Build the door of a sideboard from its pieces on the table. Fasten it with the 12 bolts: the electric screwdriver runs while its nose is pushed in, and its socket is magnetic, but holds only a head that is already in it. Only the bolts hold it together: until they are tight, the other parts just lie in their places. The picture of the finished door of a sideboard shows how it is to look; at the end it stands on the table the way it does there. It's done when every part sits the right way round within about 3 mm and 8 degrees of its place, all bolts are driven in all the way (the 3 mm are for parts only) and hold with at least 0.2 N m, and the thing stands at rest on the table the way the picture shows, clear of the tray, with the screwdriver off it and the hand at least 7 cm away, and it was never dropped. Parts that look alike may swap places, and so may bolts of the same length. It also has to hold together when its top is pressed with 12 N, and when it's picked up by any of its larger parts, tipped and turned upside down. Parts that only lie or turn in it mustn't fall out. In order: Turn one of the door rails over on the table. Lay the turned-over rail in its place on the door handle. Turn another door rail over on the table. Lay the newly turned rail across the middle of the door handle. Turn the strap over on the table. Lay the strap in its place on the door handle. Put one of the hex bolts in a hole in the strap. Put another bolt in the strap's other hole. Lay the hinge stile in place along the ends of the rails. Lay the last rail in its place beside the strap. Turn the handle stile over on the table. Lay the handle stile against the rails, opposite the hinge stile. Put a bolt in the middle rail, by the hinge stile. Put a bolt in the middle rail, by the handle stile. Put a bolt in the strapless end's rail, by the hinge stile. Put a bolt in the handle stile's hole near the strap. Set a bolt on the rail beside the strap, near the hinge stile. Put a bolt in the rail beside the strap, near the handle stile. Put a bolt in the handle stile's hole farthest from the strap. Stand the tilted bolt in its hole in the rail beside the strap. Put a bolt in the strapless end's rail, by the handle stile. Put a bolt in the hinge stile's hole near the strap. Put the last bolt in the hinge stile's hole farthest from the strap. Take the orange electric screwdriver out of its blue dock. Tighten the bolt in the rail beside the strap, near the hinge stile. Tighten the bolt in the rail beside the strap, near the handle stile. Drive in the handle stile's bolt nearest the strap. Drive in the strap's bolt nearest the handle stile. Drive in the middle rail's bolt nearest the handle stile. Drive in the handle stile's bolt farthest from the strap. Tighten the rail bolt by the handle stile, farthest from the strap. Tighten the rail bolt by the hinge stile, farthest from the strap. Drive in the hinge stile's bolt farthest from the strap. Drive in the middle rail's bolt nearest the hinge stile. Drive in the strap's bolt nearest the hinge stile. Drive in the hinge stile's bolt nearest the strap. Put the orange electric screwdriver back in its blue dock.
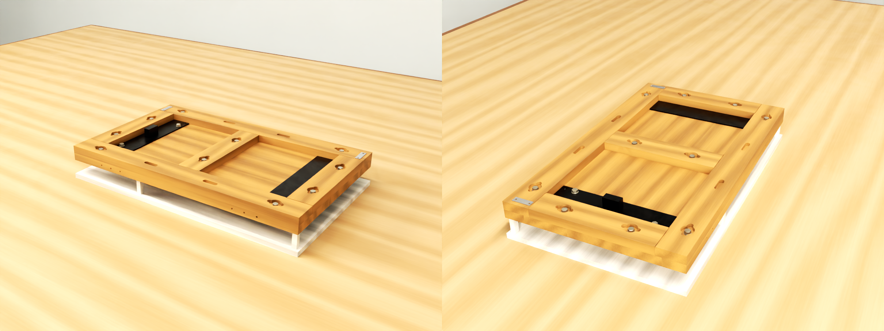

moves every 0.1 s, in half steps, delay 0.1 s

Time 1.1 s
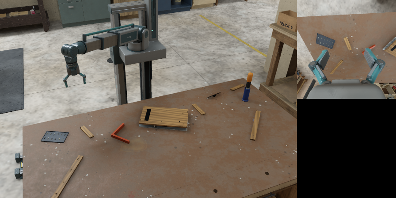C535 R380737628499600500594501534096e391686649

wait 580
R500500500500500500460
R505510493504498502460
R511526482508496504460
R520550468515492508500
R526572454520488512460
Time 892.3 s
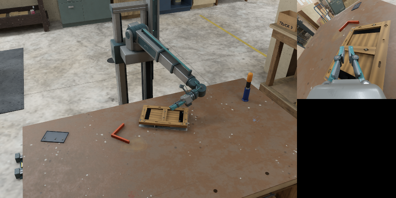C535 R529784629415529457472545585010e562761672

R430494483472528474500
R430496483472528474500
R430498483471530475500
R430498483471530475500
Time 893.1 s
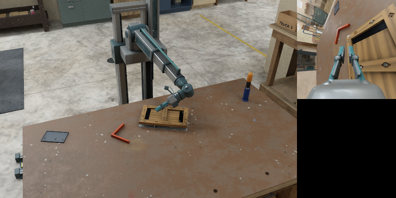C535 R505782623414544474517573567011e542752659

R433502483470534481500
R432504482472534482500
R432502482472534482500
R432500482472534482500
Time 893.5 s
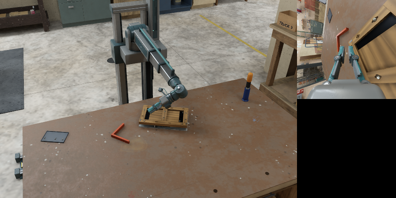C535 R492782620416551484540580546011e528749650

R432498485472534482500
R432500485472534482500
R435502485472534482500
R437504485471536485500
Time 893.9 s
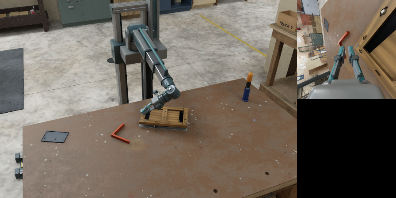C535 R482782617419557490554580526011e520746646

R437504485471536485500
R436502486473536486500
R436502486473536486500
R436502489474538488500
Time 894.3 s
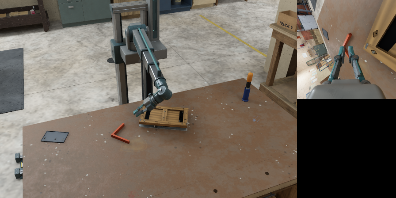C535 R471783615423564497564577500011e508743640

R434504488472538489500
R434504488472538489500
R433504486474540491500
R433504486475540489500
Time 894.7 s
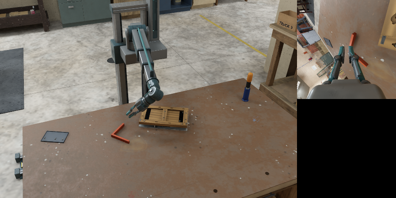C535 R460784613428569503566570474011e496741635

R435504485475540489500
R437504485475540489500
R439502486474540491500
R439502486475540492500
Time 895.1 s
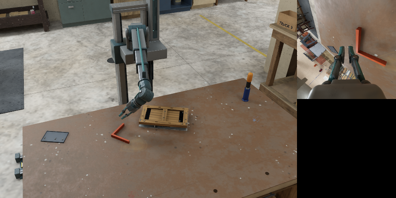C535 R449784610434574509561560449011e484739629

R436500486475540492500
R436502483477540491500
R436502483477540491500
R438504482478540493500
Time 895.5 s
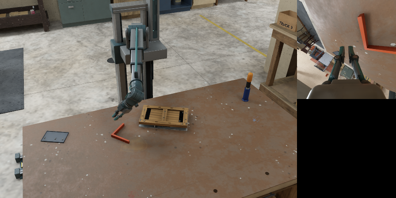C535 R438785608440579512549548427011e471737625

R438504482476542494500
R438506479476542494500
R435504479479542494500
R435502479479542494500
